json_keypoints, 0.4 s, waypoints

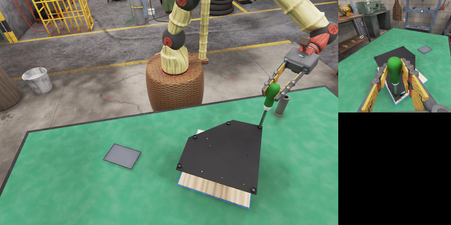R 591 238 312, 40 -79 -47, -89 -45 1, 35. Base. Camera 1067 -198 776, -71 10 -70, 20 98 -6
{"arm": {"points": [543.8, 332.2, 368.2, 616.0, 250.3, 311.3, 567.0, 225.2, 311.8]}, "base": [0.0, 0.0, 0.000]}

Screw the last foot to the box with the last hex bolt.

{"arm": {"points": [542.9, 330.5, 367.5, 610.8, 246.6, 310.4, 570.0, 225.7, 310.9]}, "base": [0.0, -0.2, 0.000]}
